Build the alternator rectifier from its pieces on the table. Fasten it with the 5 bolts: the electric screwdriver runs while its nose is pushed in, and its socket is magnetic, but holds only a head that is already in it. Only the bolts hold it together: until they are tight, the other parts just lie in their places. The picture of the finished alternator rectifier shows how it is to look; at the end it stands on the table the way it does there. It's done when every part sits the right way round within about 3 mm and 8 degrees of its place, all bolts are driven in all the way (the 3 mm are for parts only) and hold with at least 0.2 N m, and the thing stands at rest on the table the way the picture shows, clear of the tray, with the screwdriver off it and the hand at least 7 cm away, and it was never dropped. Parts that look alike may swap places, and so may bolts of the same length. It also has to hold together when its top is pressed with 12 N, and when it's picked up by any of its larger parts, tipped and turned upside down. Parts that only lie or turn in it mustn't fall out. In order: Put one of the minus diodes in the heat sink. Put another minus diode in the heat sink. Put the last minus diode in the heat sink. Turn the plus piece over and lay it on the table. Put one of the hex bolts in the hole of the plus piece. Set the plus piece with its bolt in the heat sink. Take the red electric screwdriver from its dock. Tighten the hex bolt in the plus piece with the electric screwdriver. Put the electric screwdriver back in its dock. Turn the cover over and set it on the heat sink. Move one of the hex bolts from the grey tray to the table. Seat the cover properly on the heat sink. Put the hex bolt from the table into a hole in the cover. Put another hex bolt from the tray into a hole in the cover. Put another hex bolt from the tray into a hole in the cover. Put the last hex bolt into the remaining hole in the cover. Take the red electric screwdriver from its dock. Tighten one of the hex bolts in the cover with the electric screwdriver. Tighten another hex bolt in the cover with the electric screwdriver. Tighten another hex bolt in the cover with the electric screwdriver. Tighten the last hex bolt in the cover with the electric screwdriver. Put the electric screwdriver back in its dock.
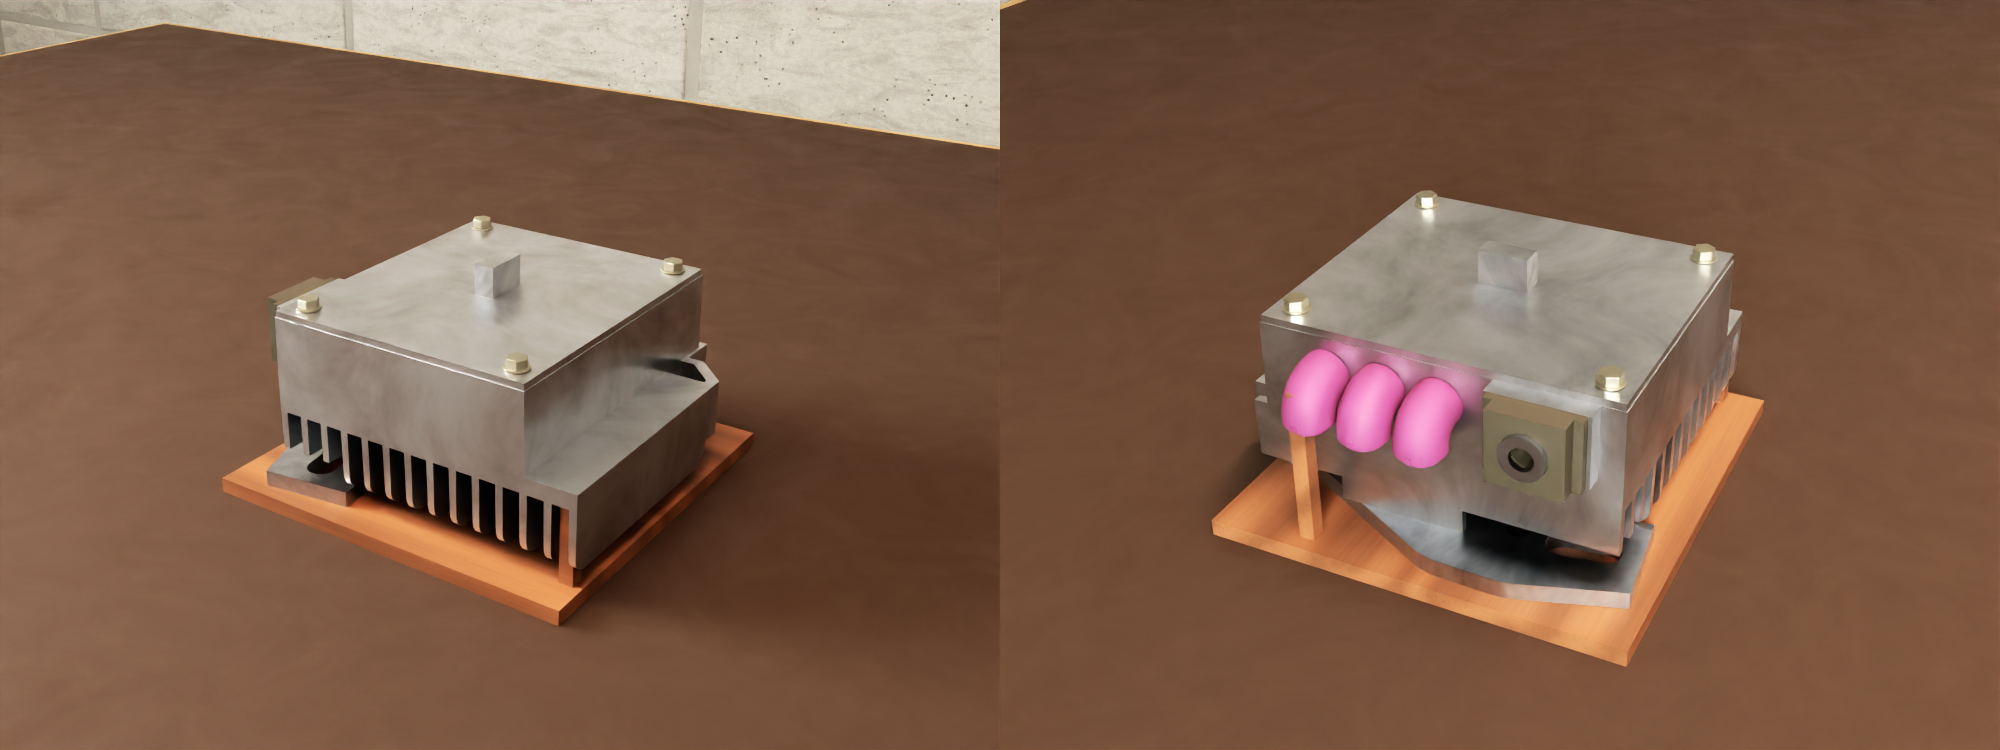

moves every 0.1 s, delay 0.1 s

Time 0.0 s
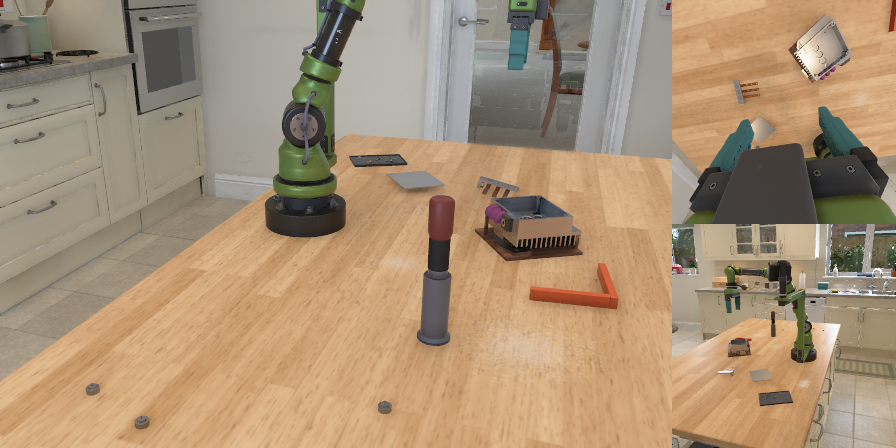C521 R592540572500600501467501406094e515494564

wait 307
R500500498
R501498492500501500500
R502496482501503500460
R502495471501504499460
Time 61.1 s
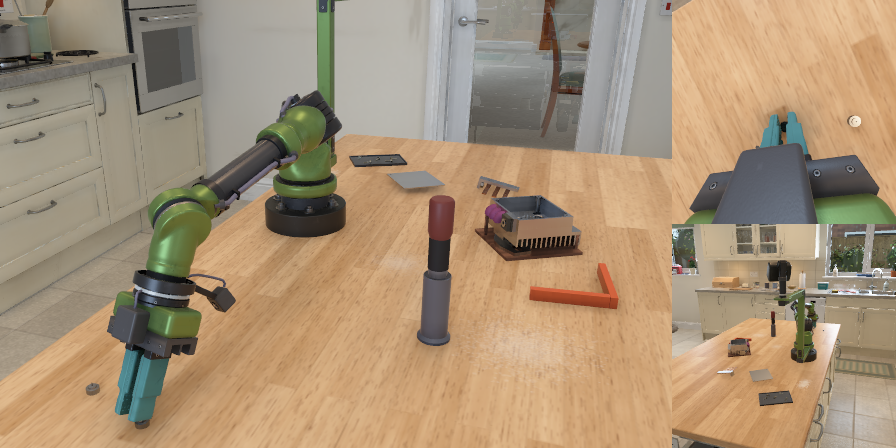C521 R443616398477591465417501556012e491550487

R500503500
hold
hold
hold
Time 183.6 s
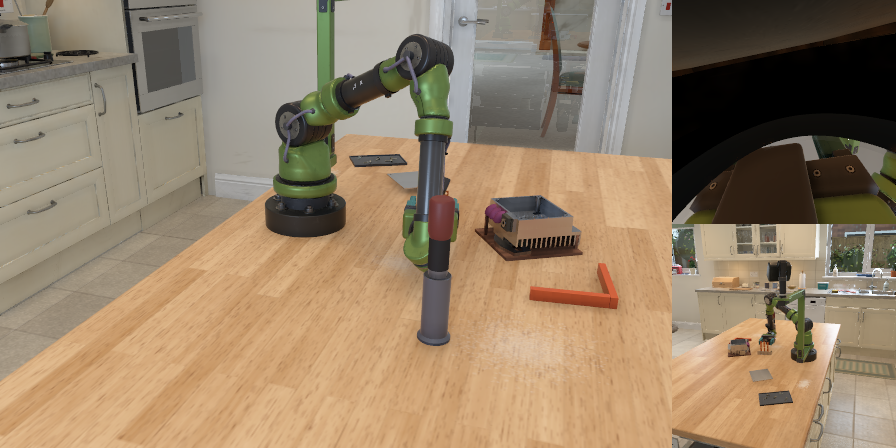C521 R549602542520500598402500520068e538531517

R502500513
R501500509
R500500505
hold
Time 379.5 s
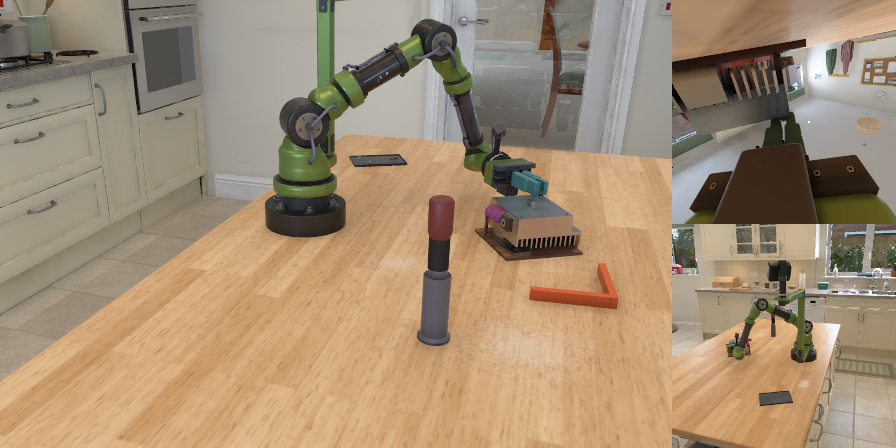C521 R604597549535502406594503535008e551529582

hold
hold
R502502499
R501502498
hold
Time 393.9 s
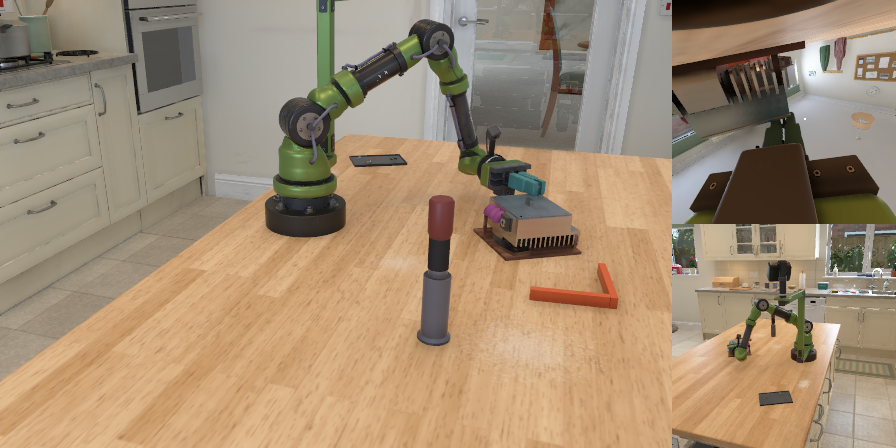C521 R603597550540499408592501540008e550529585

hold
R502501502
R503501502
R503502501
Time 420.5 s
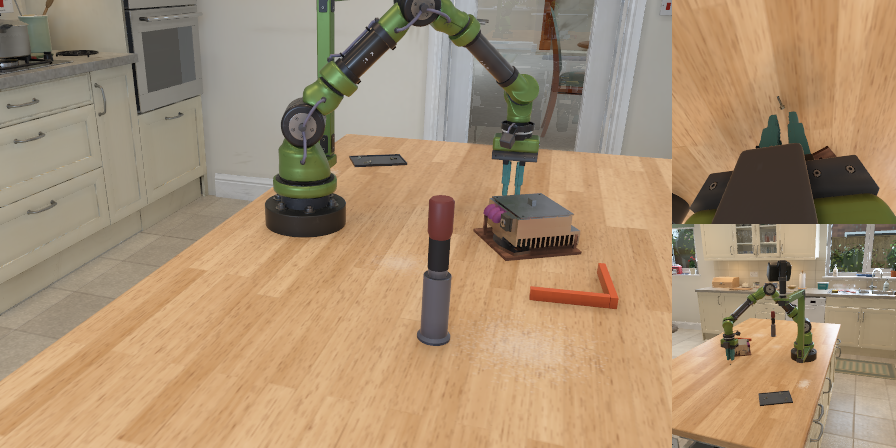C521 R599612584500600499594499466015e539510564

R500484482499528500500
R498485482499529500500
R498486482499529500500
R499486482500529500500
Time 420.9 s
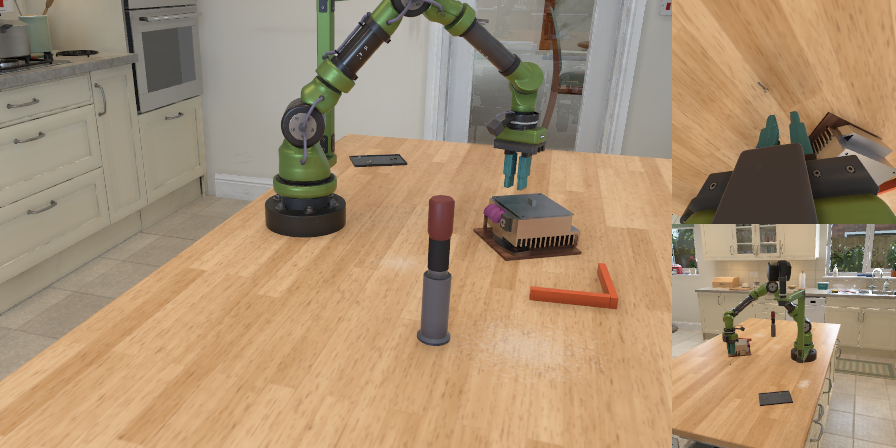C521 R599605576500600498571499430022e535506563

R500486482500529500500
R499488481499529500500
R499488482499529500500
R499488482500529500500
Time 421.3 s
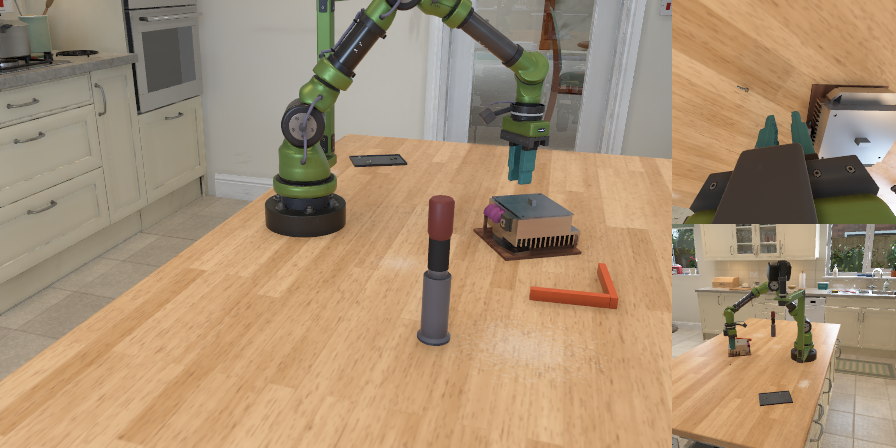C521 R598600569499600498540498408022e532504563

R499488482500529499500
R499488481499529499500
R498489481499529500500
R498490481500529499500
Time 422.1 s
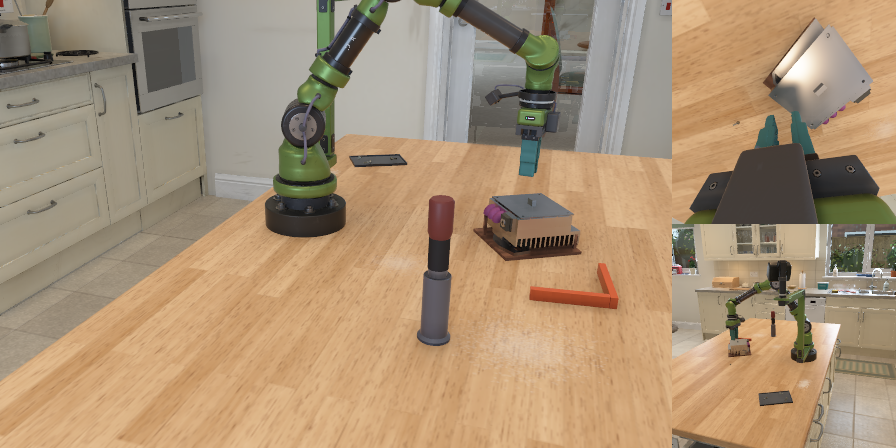C521 R597590552499600498450498414022e527501562

R499494482500529499500
R499494482500528499500
R499494482501528499500
R499495483501528499500
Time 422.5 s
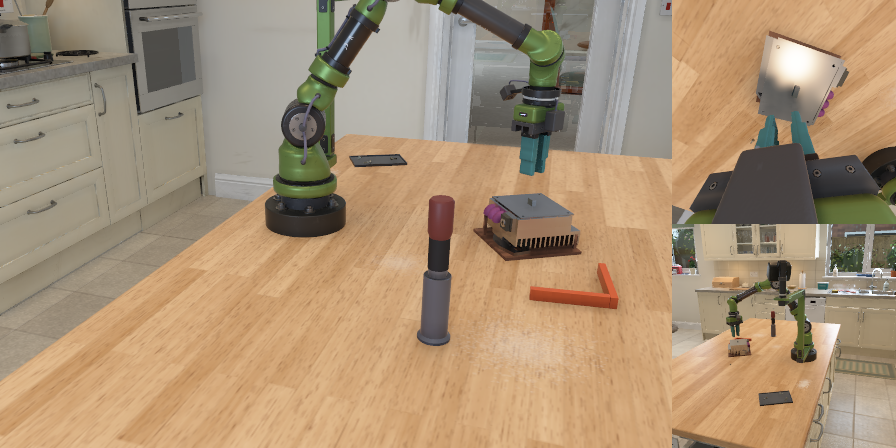C521 R596587544500600499418499443022e527500561

R499498484501526500500
R499503487501521500500
R499509490500515500500
R499514494500508500500
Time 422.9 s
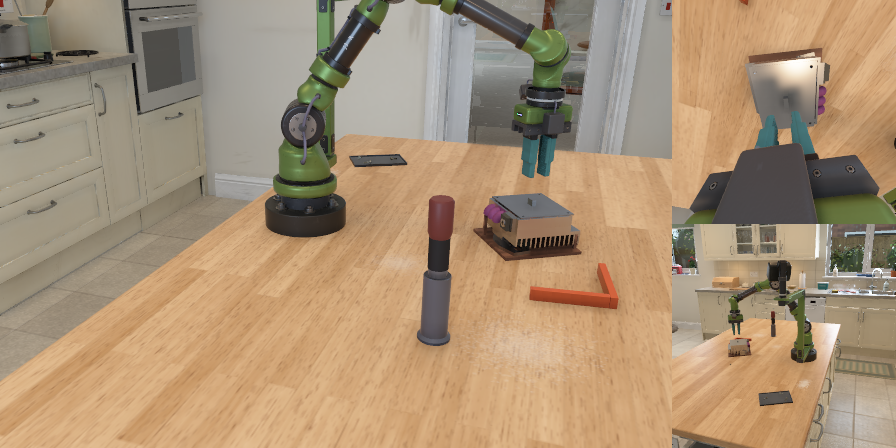C521 R596587538500600501403500475022e527501560

R499514498500504500500
R500510499
R501506501
hold
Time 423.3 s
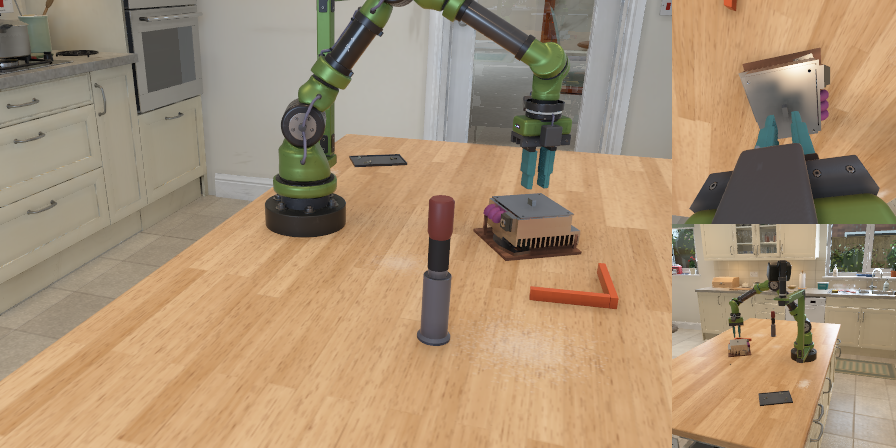C521 R596592537500600500402500481022e529502560

R500501500
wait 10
R500501500
R499503500
R498506500
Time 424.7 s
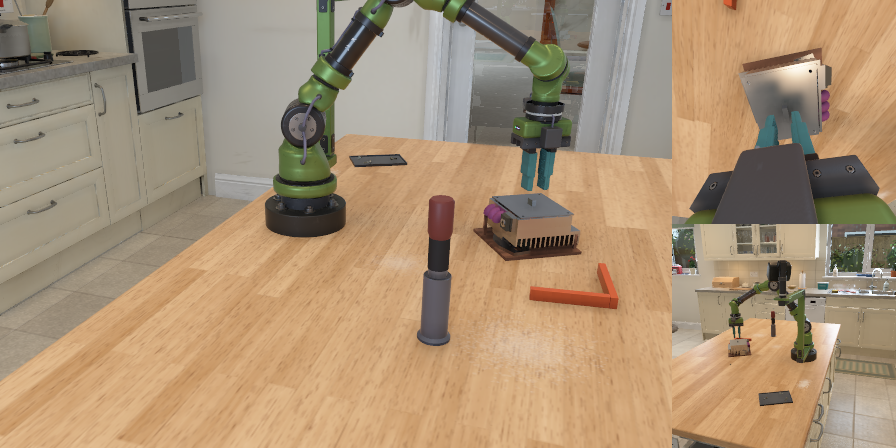C521 R596593537500600500402500480022e530502560

R498509499
R499511499
R499511500
R500510500
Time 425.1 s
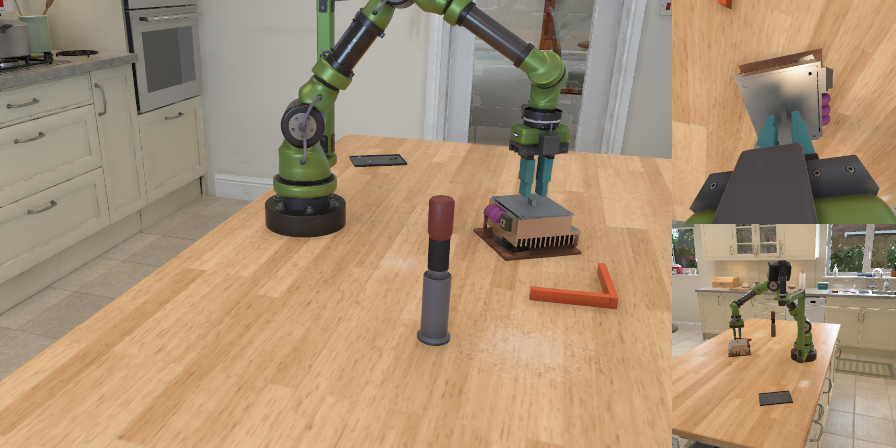C521 R595596537500600500402500481022e530503560

R500508499
R500505499
R500502500
hold
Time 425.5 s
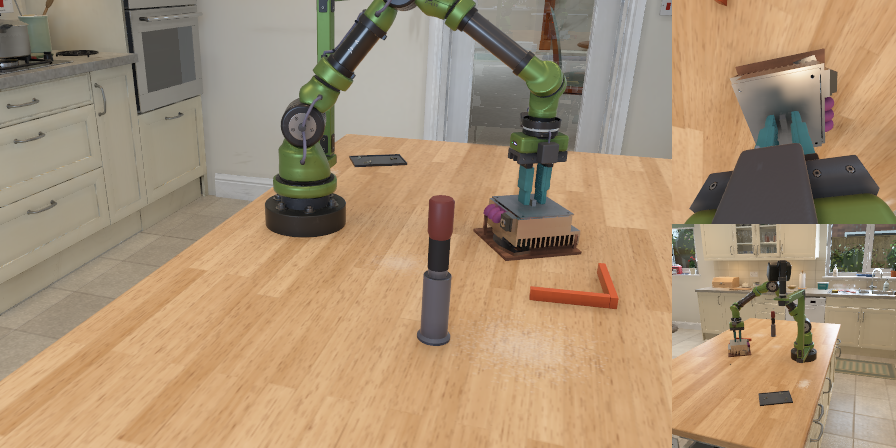C521 R595600536500600500402500481022e532504559

R500500500500500500478
R500500500
hold
hold
hold
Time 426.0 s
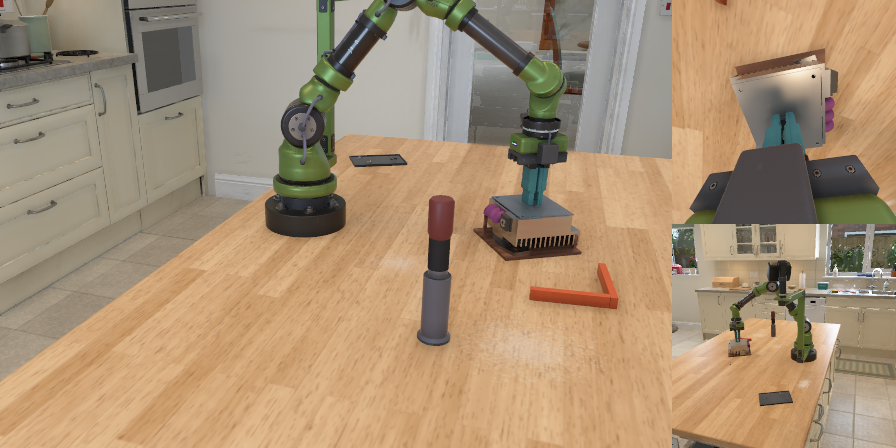C521 R595600536500600500402500481007e532504559

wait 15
R500499500
R499498500
R498498499
R497498497
R498499497
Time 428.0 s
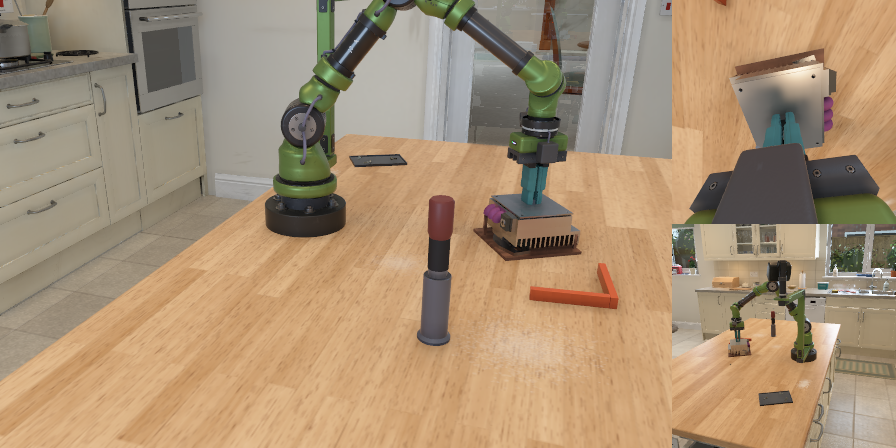C521 R595600536500600500402500481007e531503559

R498501498
R499502499
R500502499
hold
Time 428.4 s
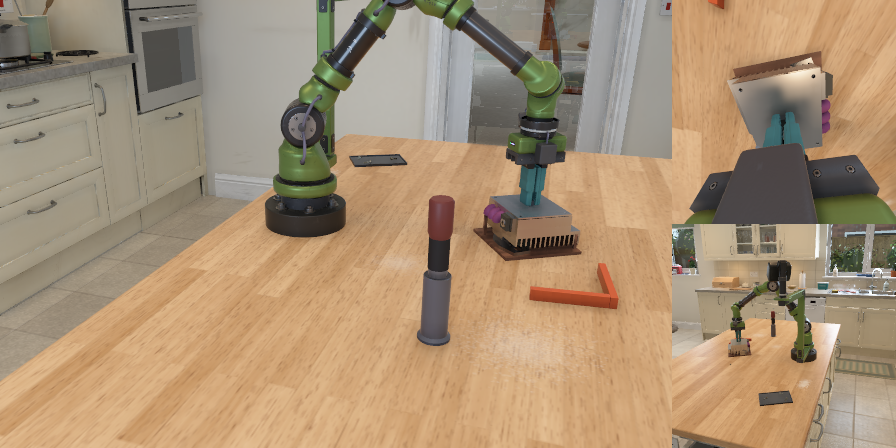C521 R594600535500600500402500481007e531503559

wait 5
R499500500
hold
hold
hold
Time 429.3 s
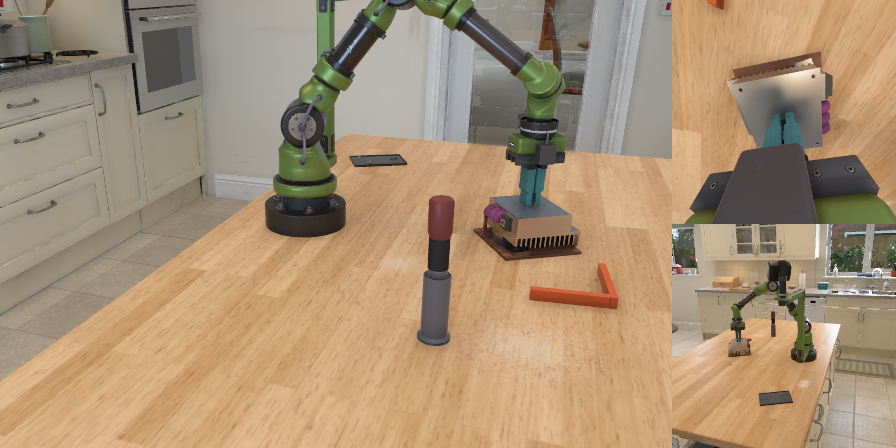C521 R594600535500600500402500481007e531503559

hold
hold
hold
R500500500500500500514
R500500500500500500509
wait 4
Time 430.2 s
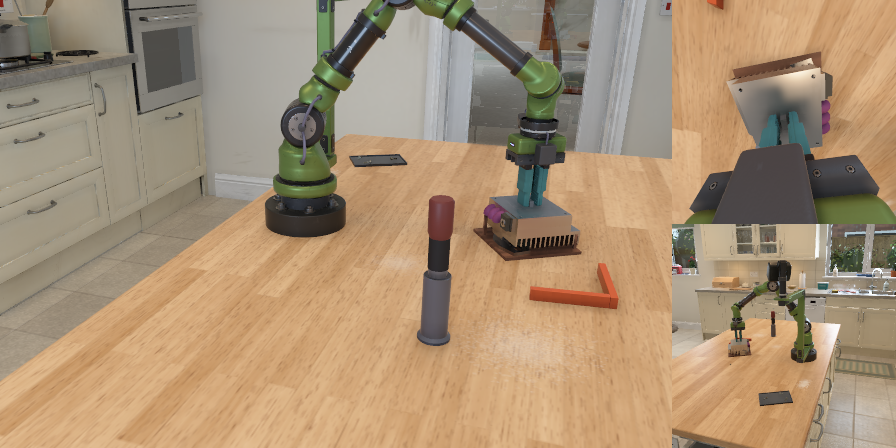C521 R594600535500600500402500481016e531503559

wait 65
R500500500500500500484
hold
hold
hold
hold
hold
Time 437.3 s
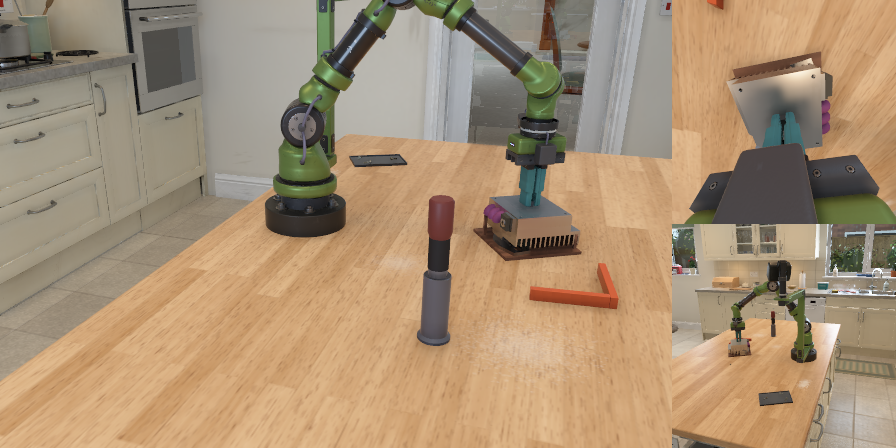C521 R594600535500600500402500481007e531503559

hold
hold
hold
hold
hold
hold
hold
hold
hold
hold
hold
hold
hold
R501500501
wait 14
R500501500500500500514
R500501500500500500509
hold
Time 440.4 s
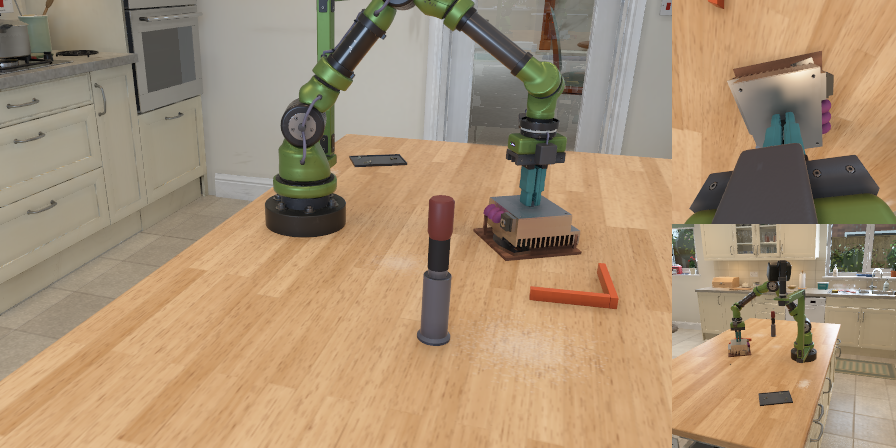C521 R594600535500600500402500481007e531503559

hold
hold
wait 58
R500499500
R500498500
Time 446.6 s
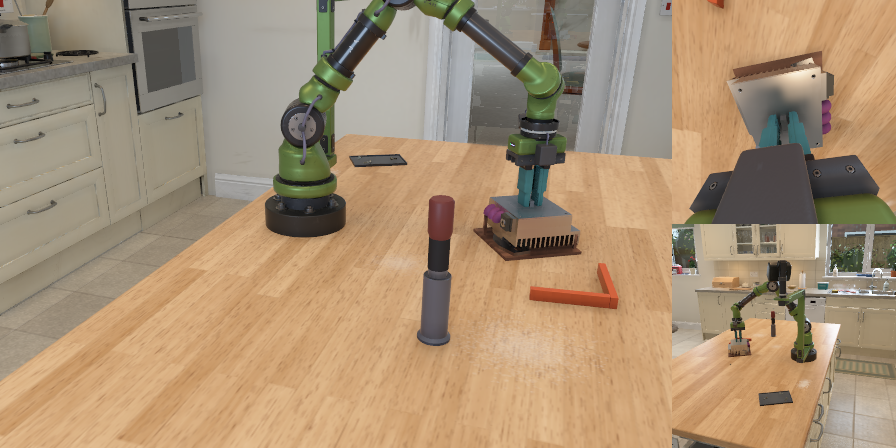C521 R594600535500600500402500481016e531503559

R500496500
R500493500
R500490500
R500488501500497500500
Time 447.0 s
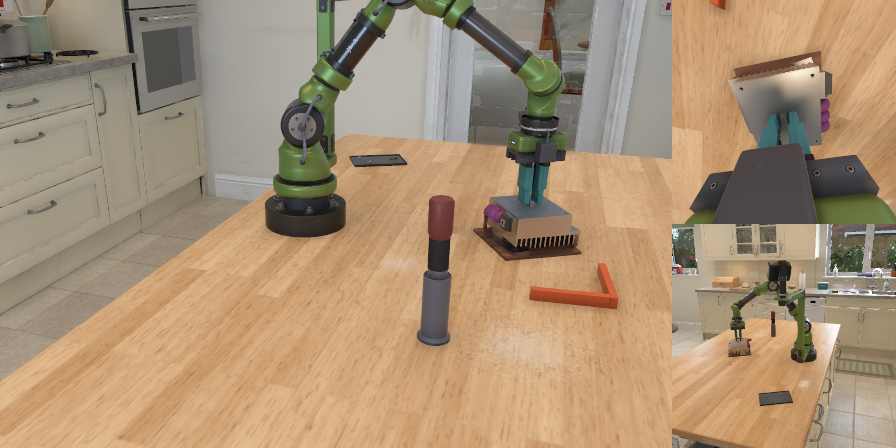C521 R594599536500600500402500481016e531503559

R501487504499494500495
R501490509499488501500
R501493514500482501500
R502496518500476501505
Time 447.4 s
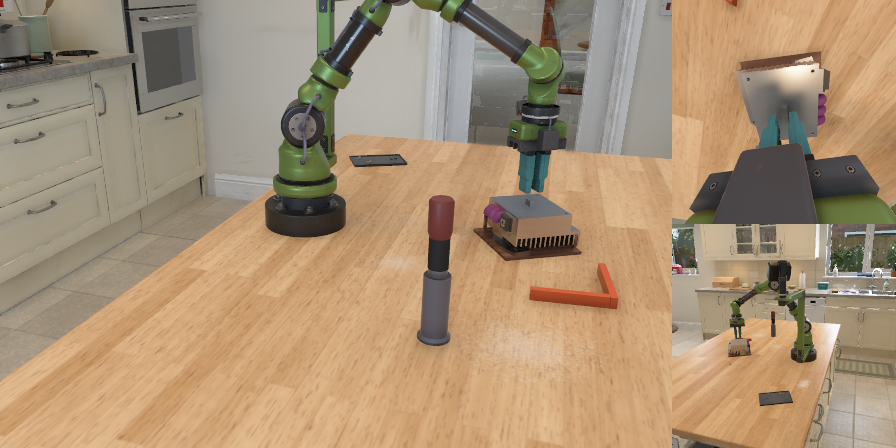C521 R594594537500600499404499471016e528501560

R502498520499473501500
R502500522499471501500
R501501522499471502500
R501501521500471502500
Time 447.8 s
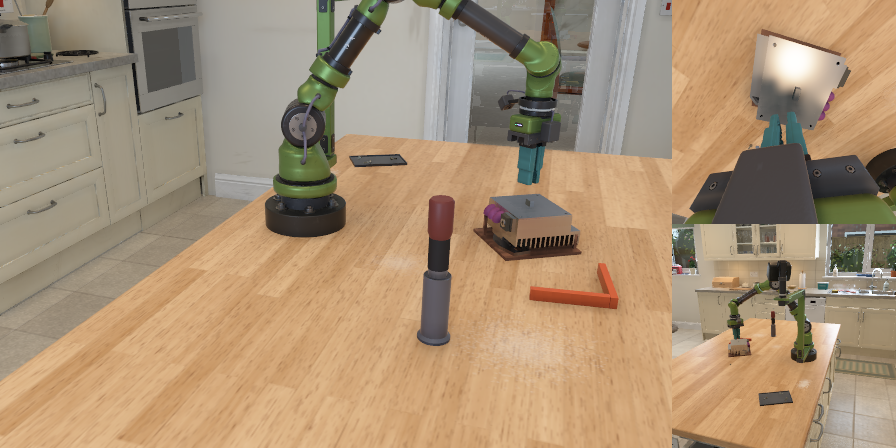C521 R595592546499600498423498437011e527501561

R502501522500471501500
R503502521500471501500
R503502521500471502500
R502503521500471502500
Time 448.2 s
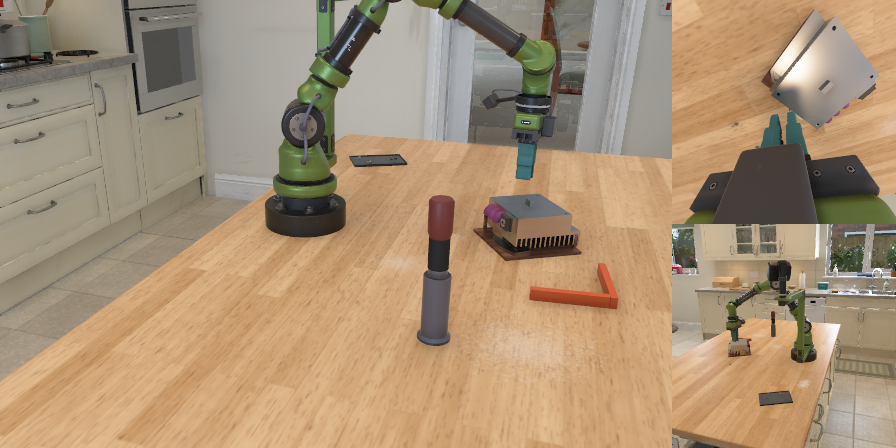C521 R596593555498600497457496410011e528501562

R502504521500470501500
R502505521500471501500
R502505521500471502500
R502505521500471502500
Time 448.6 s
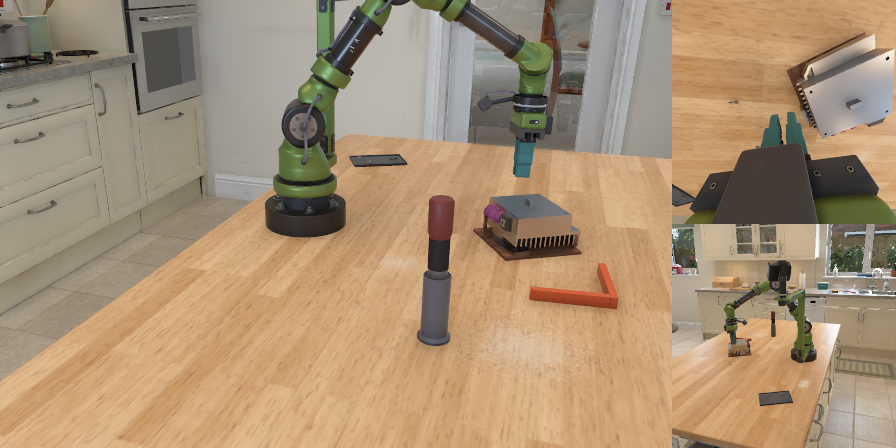C521 R597595564497600495500495400011e529502564

R502505521500471501500
R502505522500471501500
R503506521500471502500
R503508521500471502500
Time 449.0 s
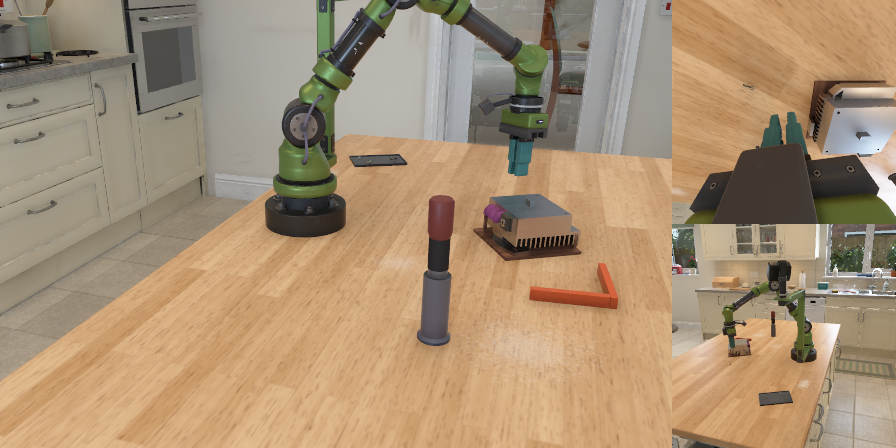C521 R598597572497600494538496408011e531503565

R503508522500471502500
R502509522500471502500
R502509521500472501500
R502510521500472501500
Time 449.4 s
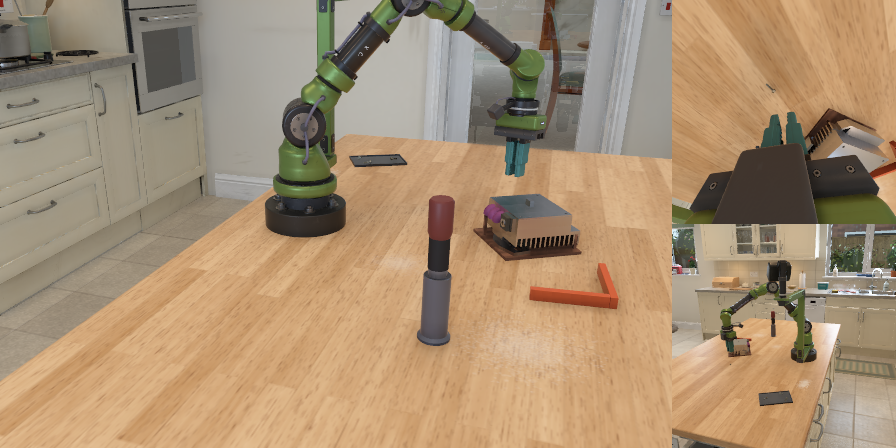C521 R599600583497600493578498437011e535507567

R502511521500472502500
R501514518500476502500
R501516514500482501500
R501518509501489500500
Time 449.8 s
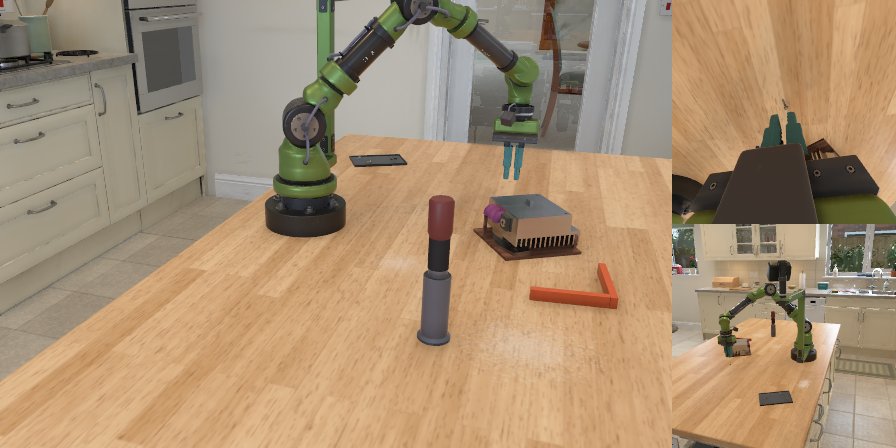C521 R600605591498600492596500473011e539510569

R501517504501494500500
R500514501
R500509500
hold
